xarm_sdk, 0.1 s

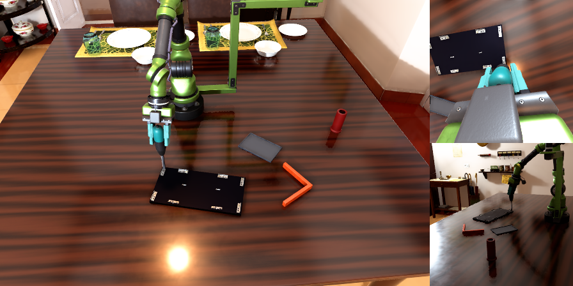R 369 -81 160, 34 -8 -94, -22 -98 0, 40. Camera 1111 41 865, -71 6 -70, 9 100 0
arm.set_servo_cartesian([369.4, -80.8, 160.2, 179.8, -20.5, -12.5])
arm.set_gripper_position(358)

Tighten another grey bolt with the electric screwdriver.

arm.set_servo_cartesian([369.3, -80.7, 157.5, 179.9, -20.5, -12.5])
arm.set_gripper_position(268)
